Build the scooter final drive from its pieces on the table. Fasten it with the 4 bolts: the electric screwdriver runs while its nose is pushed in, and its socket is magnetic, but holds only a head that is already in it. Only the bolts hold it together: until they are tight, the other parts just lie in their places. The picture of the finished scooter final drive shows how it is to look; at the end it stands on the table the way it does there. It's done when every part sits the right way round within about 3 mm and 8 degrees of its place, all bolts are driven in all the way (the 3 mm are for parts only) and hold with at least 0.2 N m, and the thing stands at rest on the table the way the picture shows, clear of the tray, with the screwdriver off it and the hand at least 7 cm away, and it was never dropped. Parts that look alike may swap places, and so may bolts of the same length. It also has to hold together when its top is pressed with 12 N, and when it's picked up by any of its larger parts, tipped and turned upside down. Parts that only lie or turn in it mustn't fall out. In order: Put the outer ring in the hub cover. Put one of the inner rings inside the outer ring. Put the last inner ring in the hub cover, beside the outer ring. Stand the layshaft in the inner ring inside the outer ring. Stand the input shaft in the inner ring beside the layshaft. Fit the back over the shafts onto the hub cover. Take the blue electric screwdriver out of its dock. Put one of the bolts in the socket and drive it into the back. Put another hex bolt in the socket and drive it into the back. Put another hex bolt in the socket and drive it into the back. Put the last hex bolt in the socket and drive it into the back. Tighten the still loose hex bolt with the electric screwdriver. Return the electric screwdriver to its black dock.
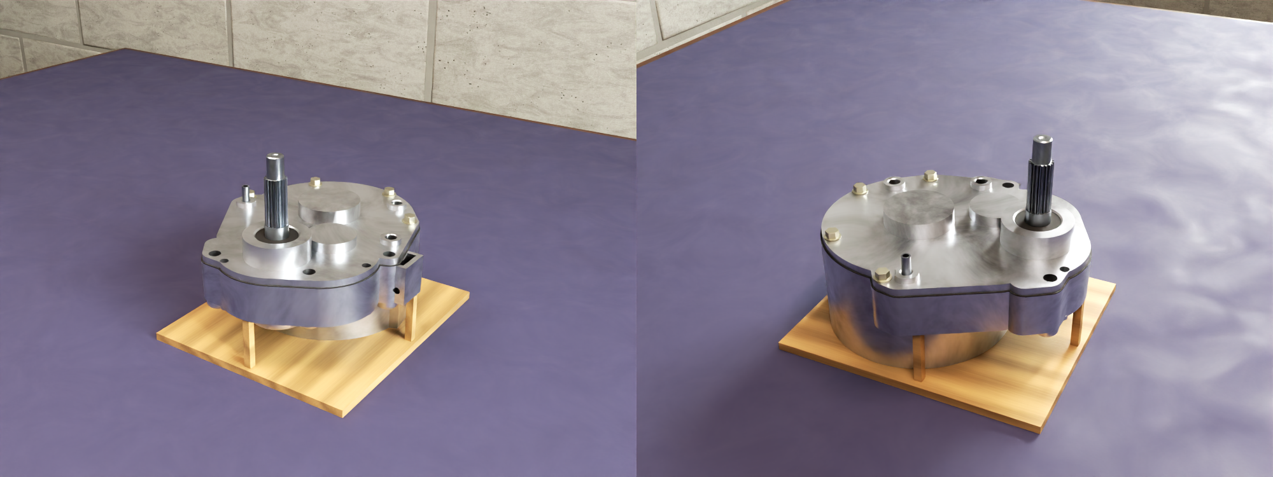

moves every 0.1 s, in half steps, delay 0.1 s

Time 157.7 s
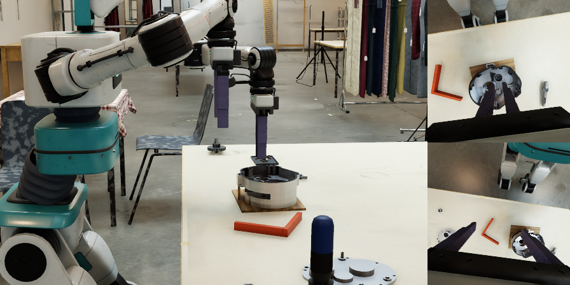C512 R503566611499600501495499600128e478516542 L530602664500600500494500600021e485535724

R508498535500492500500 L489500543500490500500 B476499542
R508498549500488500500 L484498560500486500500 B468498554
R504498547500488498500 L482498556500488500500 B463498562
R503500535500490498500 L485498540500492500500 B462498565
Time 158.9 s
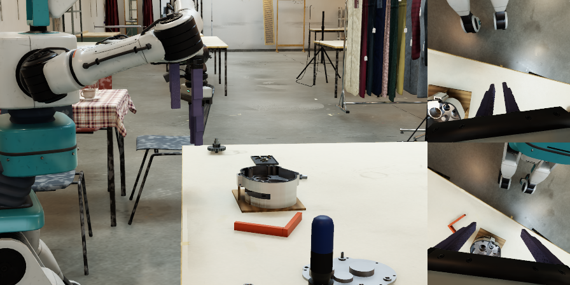C512 R483566647499600502457498590128e487516574 L488602706500600501457499590021e425535747

R500502527497494501500e502490523 L487502529498494499500 B547502541
R498502533497492501500 L482502533498492499500 B555502548
R498500527500494500500 L482502527500492500500e478492522 B559503553
R496500517500494500500 L485500516 B560503554
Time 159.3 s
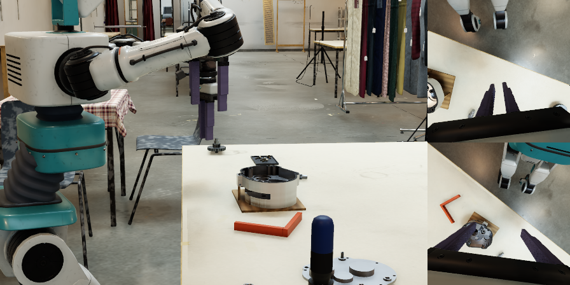C512 R499566675499600500443499582128e515515607 L494602734501600501442500581021e425534768

R498500510 L490498510499498502500 B558503552
R499500502 L497500500 B553502547
R501500493500502500500 L506500492500502500500 B545502540
R503498484501506499500 L513498485500504500500 B534501530
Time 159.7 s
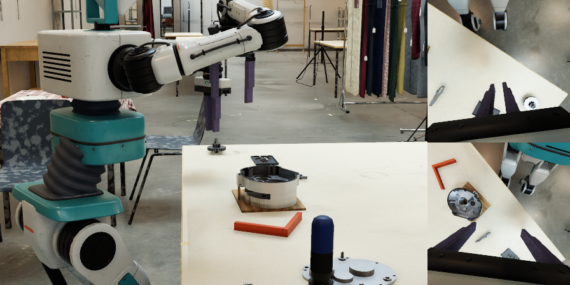C512 R512566704499600500430499572128e534514633 L498602762500600500430500571021e425534783

R506498476501508499500 L522498480500506500500 B520501518
R510498467501508499500 L530498473501510499500 B507500506
R513498462500510500500 L533498468501510499500 B500500494
R514498461500512500500 L536498465501510499500 B499500481
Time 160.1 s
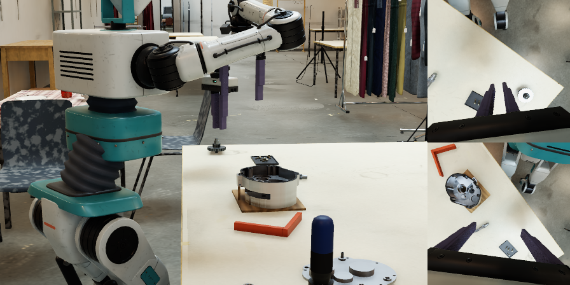C512 R519566713499600500430499571128e545515643 L504602770500600500429500571021e430534787

R514500460500512500500 L540500466501512501500 B500500469
R513500460501510501500 L538500467501512501500 B500500458
R512500460501510501500 L532500465501510499500 B500500448
R507500464500510500500 L527498465500510497500 B501500439
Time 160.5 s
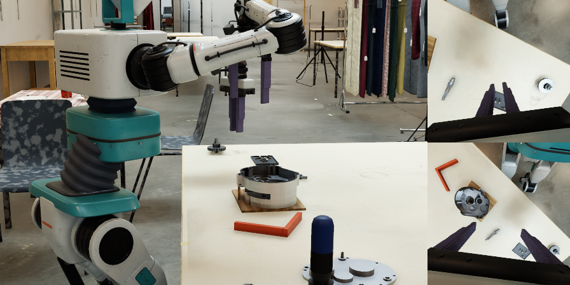C512 R524566695499600501443499582128e542516623 L519602754499600500442499582021e449534778

R505500468497508500500 L523500467500508500500 B501500433
R504500473497506500500 L518500474500506500500 B500500428
R501500479500506500500 L512500477501506498500 B500500425
R497500485 L507498483 B500500424
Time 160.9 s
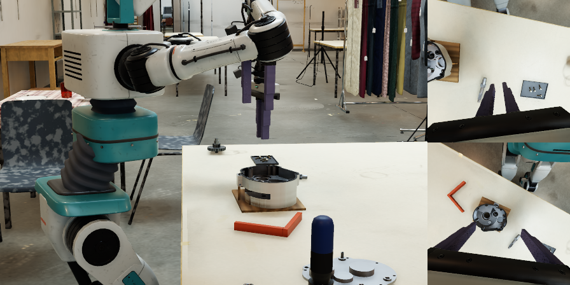C512 R528566666499600501467499594128e528518593 L538602725499600500466499594021e474534763

L503500493 B500500426
R500500500 B500500430
R502500507 L497500508 B500500435
R504500514500496500500 L497500518498498499500 B500500442
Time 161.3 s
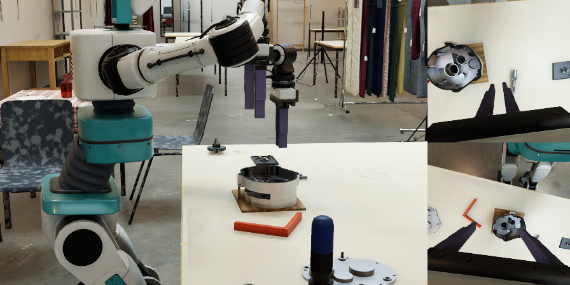C512 R524566640499600501490499600128e507518568 L548602694500600501489499599021e495534746

R506500520500494500500 L496500526498494500500 B500500451
R509500526498494500500 L496500532500492500500 B500500461
R512500530498492500500 L496500538500492500500 B500500473
R512500534500490500500 L495500544500490500500 B500500485
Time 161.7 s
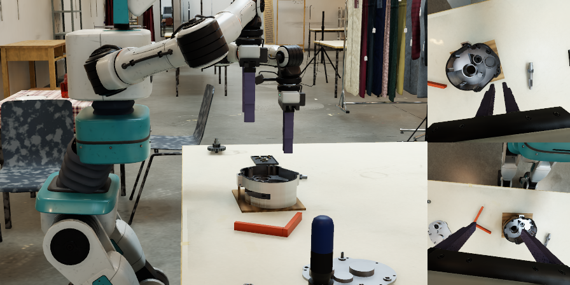C512 R520566628500600501503499600128e493517560 L551602679501600501502499600021e506534740

R514500538500490500500e519488530 L495500548500490500500
R513500533500490500500 L496500544500492500500
R508498525 L495500532500494502500
R505498513500496500500 L497500516500496502500
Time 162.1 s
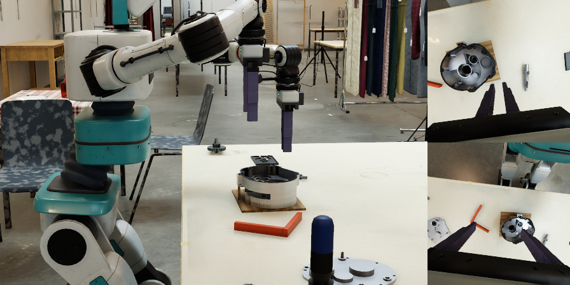C512 R522566633499600501497499600128e495516564 L550602685501600500497500600021e506534746

R502500504
L500500500
hold
hold
hold
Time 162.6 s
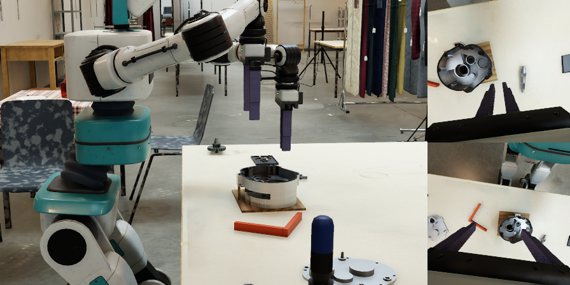C512 R522566635499600501496499600128e496516566 L550602687500600500495500600021e505534748

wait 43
R500500498500500500497 L500500502
R501500492500502500500 L497500508
R500502482500504500490 L495500516
R497504466500506500500 L493498530
R497504447500508500480 L492498545
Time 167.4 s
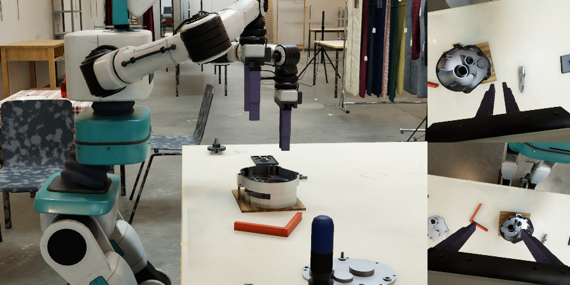C512 R522566632499600501498499600118e494517562 L549602690500600500495500600021e504534752

R496506431500512500500 L485498559
R495508419500514500488 L478500568
R496514413500516500500 L479502578
R496520409498516500487 L480504583
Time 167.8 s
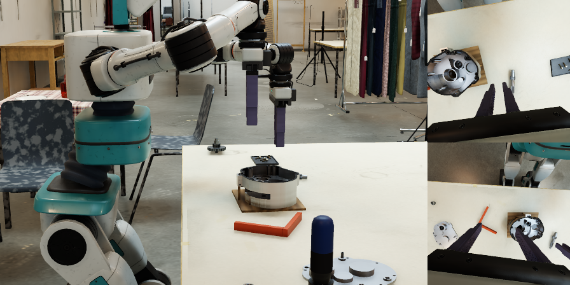C512 R522568616500600502507499600093e484522550 L545602703501600500495500600021e498535766

R496526409498516502500e440522452 L480504585
R496528409498516502487 L480502583
R496530409500516500500 L481504579
R496534411500516500487 L479508574
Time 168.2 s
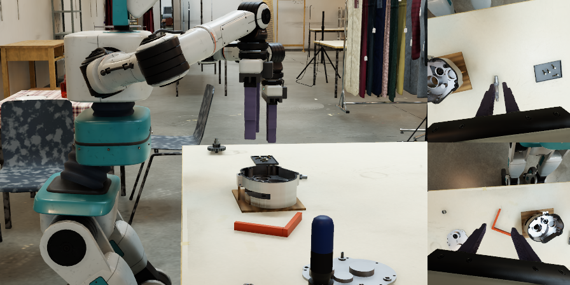C512 R521573598499600501518499598067e474526543 L541602720500600500495500600021e492536776

R494538411498516500500 L480512564
R494540409498516500489 L487512553
R496540411498516500500 L491510537
R498540415498516500492 L494506522e487494511
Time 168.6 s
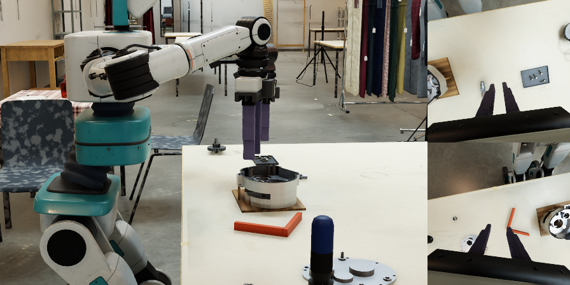C512 R520582576500600502531499595043e457533535 L537605735500600500495500600021e482537787

R496542417498516500500e453510488 L497502510
R496544417500518500497 Le500498500
R497548419500518498500e461506492
R497552419498516500500
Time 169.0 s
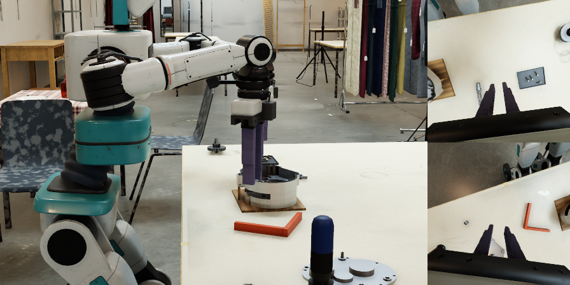C512 R519590560500600502542499591032e450536533 L537605737500600500495500600021e481535788

R497548421498516500500
R497548423498516500500
R497548421498516498500
R495550421498516498500
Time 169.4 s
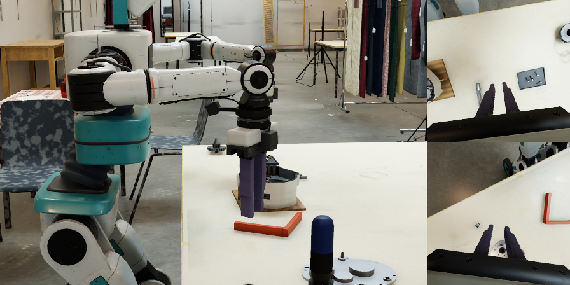C512 R519603540500600501554499584032e443537532 L537605737500600500495500600021e481535788

R495550425500516500500
R498548432500516500500
R501542442498514498500
R502534454498510498500
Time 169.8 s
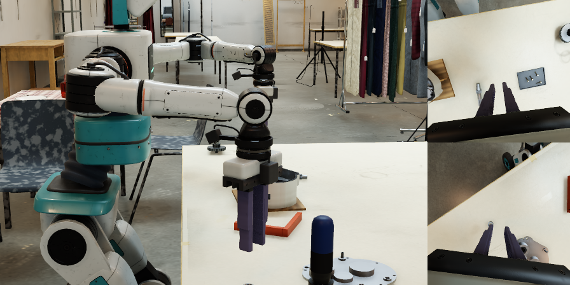C512 R518614524500600502564499577032e444538532 L537605737500600500495500600021e481535787

R503522468498506500500
R502514480498504500500
hold
R500502498
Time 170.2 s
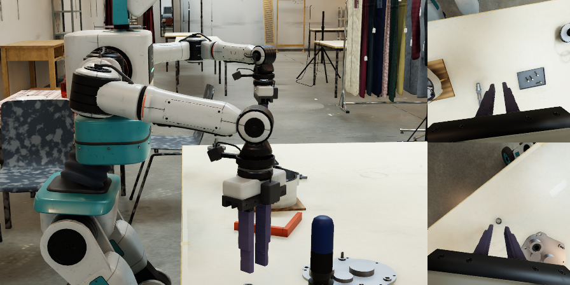C512 R518618518500600501567499574032e445538532 L537605737500600500495500600021e481535787

R500500500
hold
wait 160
R498504500
R496510502
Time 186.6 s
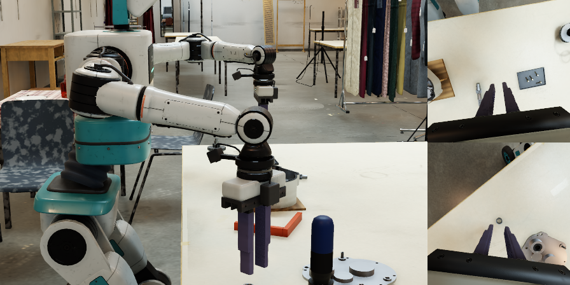C512 R518618518500600501567499574032e445538532 L537605737500600500495500600021e481535787

R493518505
R491524507
R491528505
R491528505
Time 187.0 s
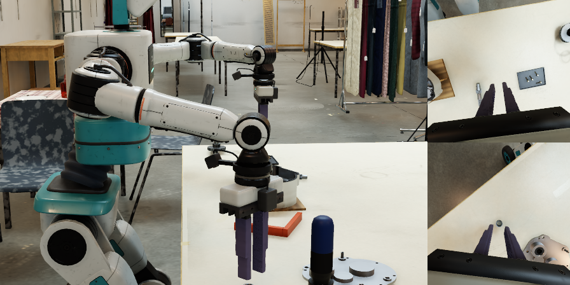C512 R517622519500600501567499574032e444539532 L537605737500600500495500600021e481535787

R494526503
R496520504
R498512502
R500506502
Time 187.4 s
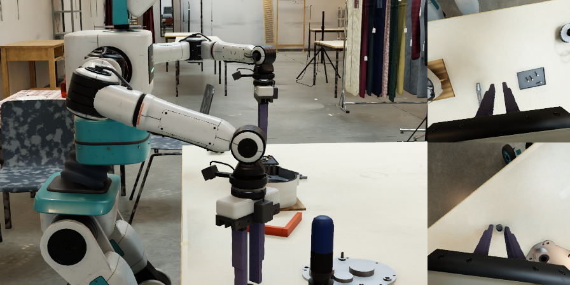C512 R515628520500600501567499574032e444539532 L537605737500600500495500600021e481535787

R502502500
hold
hold
R500500500500500500492
hold
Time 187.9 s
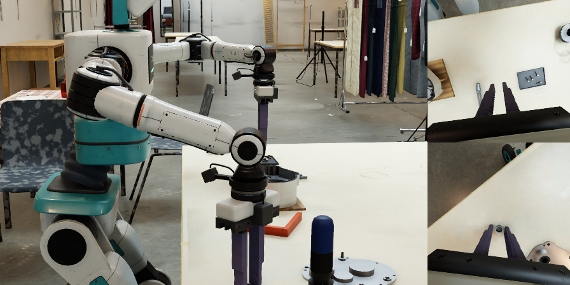C512 R516628520500600501567499574032e444539532 L537605737500600500495500600021e481535787

hold
hold
R500500500500500500496
hold
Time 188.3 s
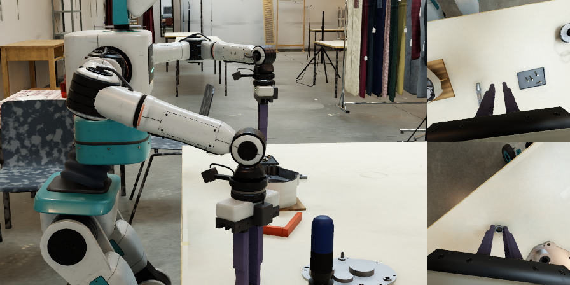C512 R516628520500600501567499574021e444539532 L537605737500600500495500600021e481535787

R500500500500500500490
R500500500500500500490
R500500500500500500490
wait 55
R500498500
R500494500
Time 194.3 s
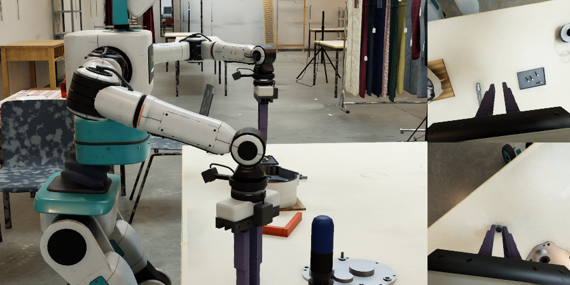C512 R516628520500600501567499574020e444539532 L537605737500600500495500600021e481535787

R502486504
R503474512
R502460520
R503448532500498500500
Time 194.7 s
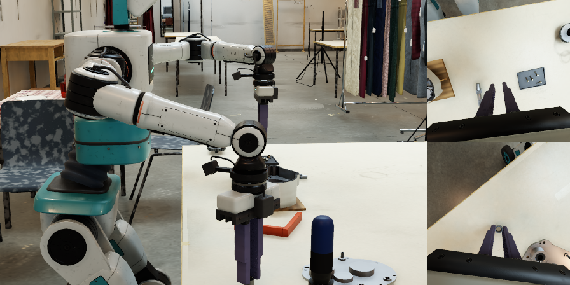C512 R516623523501600501567499574020e443538532 L537605737500600500495500600021e481535787

R506444547
R508444561502498500500
R509448571
R511454577502498502500
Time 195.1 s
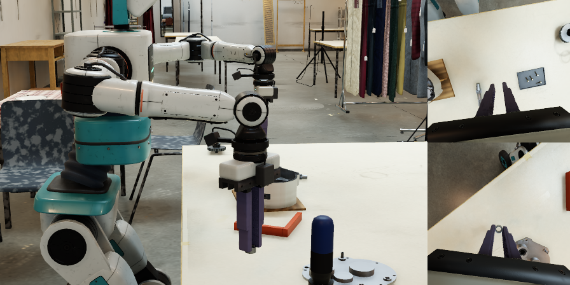C512 R518610535501600501566499575020e442538532 L537605737500600500495500600021e481535787

R513462582500496502500
R512468587
R510474589502498500500
R510480589502498500500
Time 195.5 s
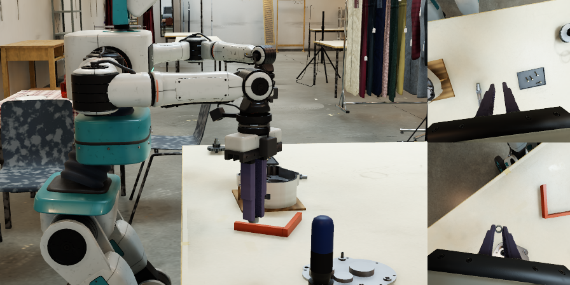C512 R520604552500600500565500576020e446537532 L537605737500600500495500600021e481535787

R510484591502496500500e539490508
R507490593 Le500506500
R507492595502498500500e549488513
R509492595 Le500506500
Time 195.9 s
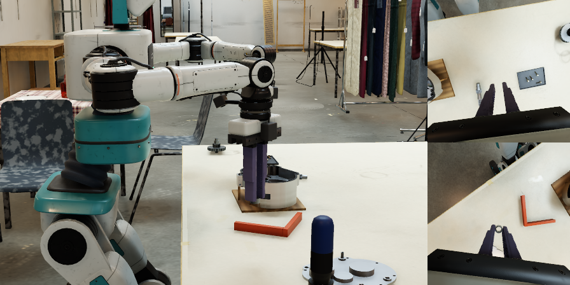C512 R521601572500600501563499577020e455537534 L536606737500600500495500600021e481535787

R511492595502498500500e560482522
R510498591500496500500 Le500508500
R512496589e562484530
R510502589502498500500
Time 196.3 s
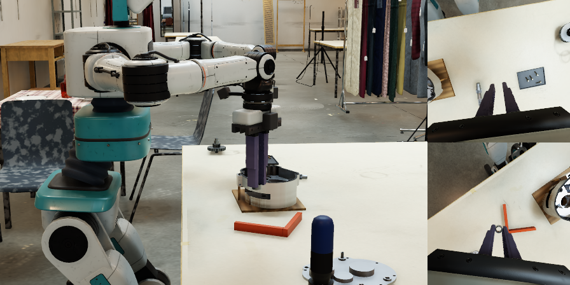C512 R524599593500600500562500579020e468534539 L537606737500600500495500600021e481535787

R513500594502498500500
R511504593502496500500e568490548
R513502594
R513502594
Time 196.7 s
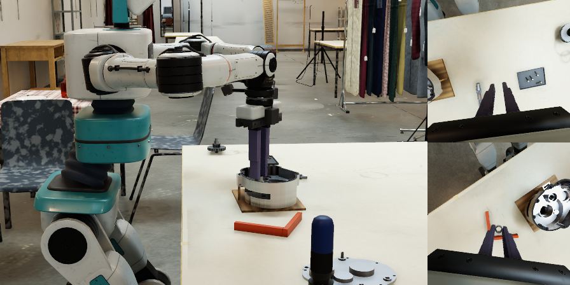C512 R526600613500600501560500580020e483532548 L537605737500600500495500600021e481536787

R513506594500498500500
R511510595500496500500
R511512595502496498500
R509512593e545498573
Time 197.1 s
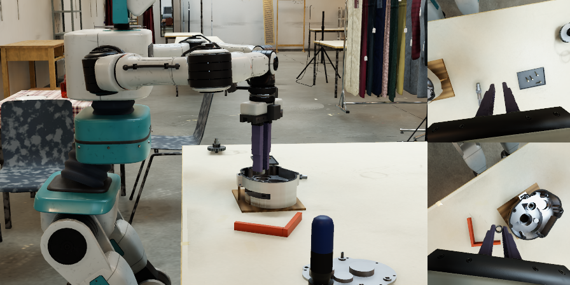C512 R529601634499600500559500581020e498531563 L537605737500600500495500600021e481537787

R508510591502498500500 Le500496500
R508506591
R506508591500498498500
R506512591500496498500
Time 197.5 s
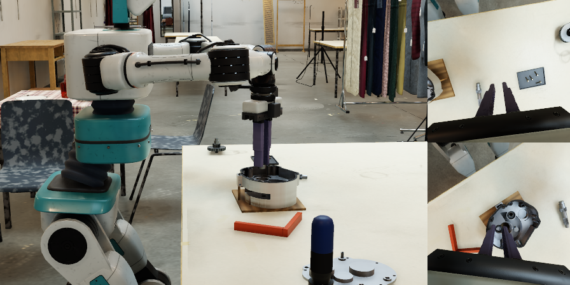C512 R531604657499600500558500582020e509531585 L537605737500600500495500600021e481536787

R508512585
R510512569
R507510551502498498500
R503506534
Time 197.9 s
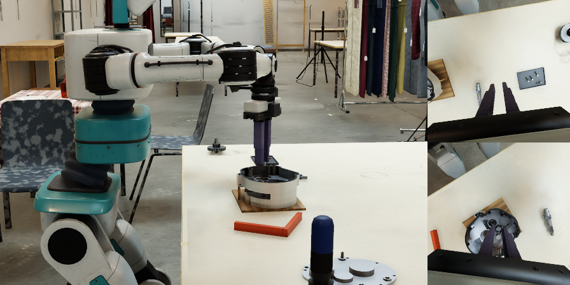C512 R532606671499600500557500582020e512533597 L537605737500600500495500600021e481536787

R500502522
hold
hold
hold
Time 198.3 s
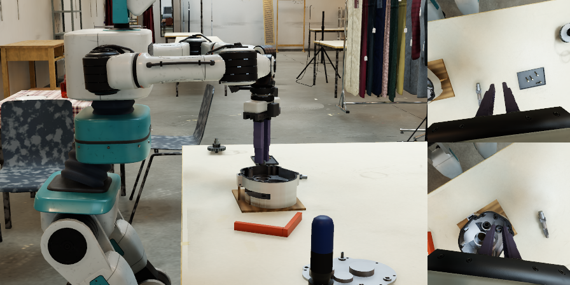C512 R532607675500600501556499583020e513533602 L537605737500600500495500600021e481536787

hold
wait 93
R502506500
R502514500
R502522500
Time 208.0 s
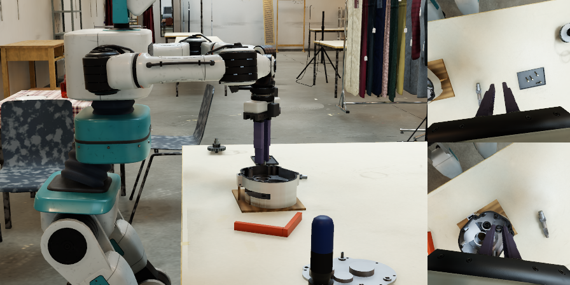C512 R533607675500600501556499583020e513534602 L537605737500600500495500600021e481536787

R500530500
R498534500
R500532500
R502524500
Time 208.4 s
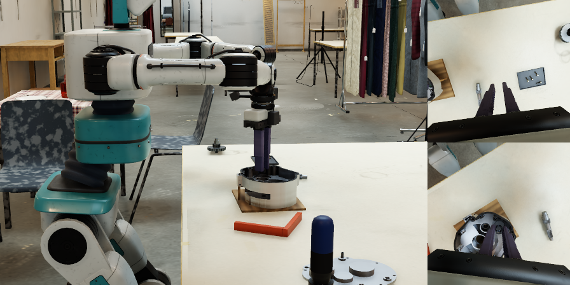C512 R533614675500600501556499583020e513538602 L537605737500600500495500600021e481536787

R502516500
R502510502
hold
R500502500
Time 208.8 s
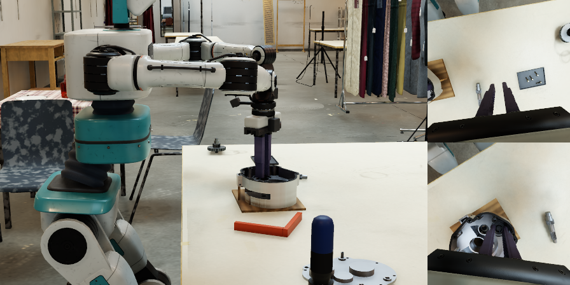C512 R533617675500600501556499583020e513539603 L537605737500600500495500600021e481536787

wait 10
R500500500500500500507
hold
R500500500500500500515
hold
R500500500500500500506
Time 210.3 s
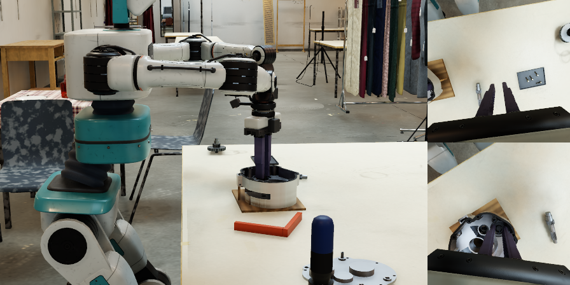C512 R533617675500600501556499583035e513539603 L537605737500600500495500600021e481536787

hold
hold
hold
hold
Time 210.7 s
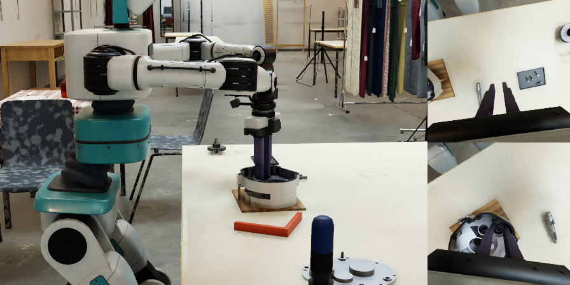C512 R533617675500600501556499583026e513539603 L537605737500600500495500600021e481536787

R500498500
R502492498
R504482498
R504474496
R505468494
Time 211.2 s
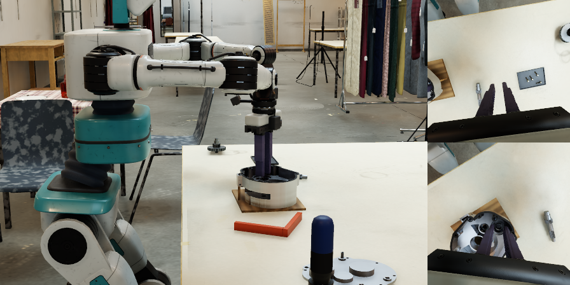C512 R534614675500600501556499583026e513537602 L537605737500600500495500600021e481536787

R503466494
R502472496
R502480498
R500490498
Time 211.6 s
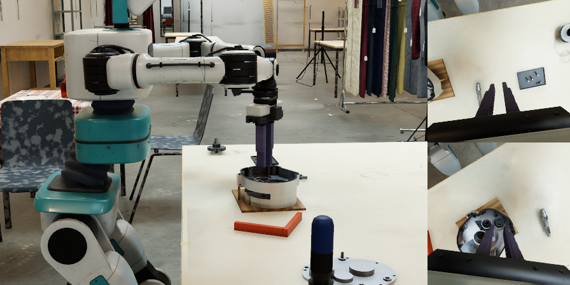C512 R534608674500600501556499583026e513534601 L537605737500600500495500600021e481536787

hold
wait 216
R500498498 L498500502500500500504
R497492494 L495500510500498500500
R493482485 L490498523500494500500
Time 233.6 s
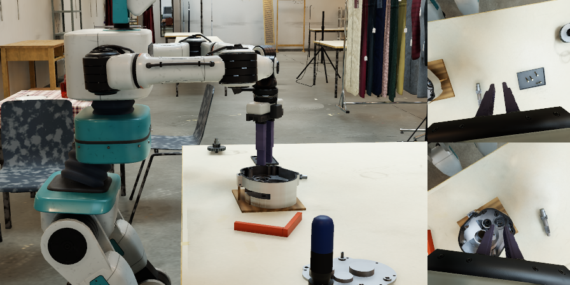C512 R534607673500600501556499583026e513534600 L536605738500600500495500600022e481536788

R490472477 L482498541500488500500
R485460468 L475498556500484500504
R476450458 L467500569500480500500
R473444447 L463502579500478500505
